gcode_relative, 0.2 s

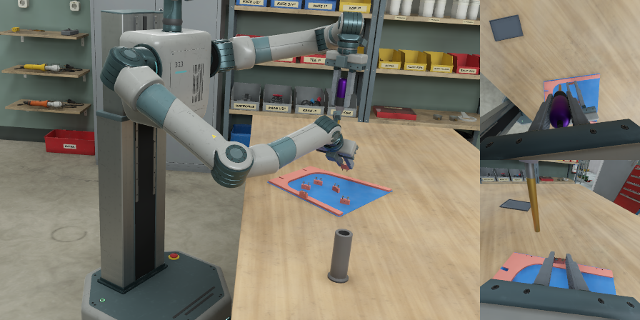R 585 290 60, 0 79 -62, 100 -1 -1, 28. L 532 312 259, -1 0 -100, 100 -6 -1, 34. Base. Camera 1167 -1331 632, -50 80 -33, 84 54 6

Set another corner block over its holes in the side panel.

T1 G91 G1 X6.3 Y7.3 Z-2.9 A0.0 B0.1 C-0.6 S0.2
T2 G91 G1 X0.0 Y0.0 Z0.0 A0.0 B0.0 C0.0 S0.0
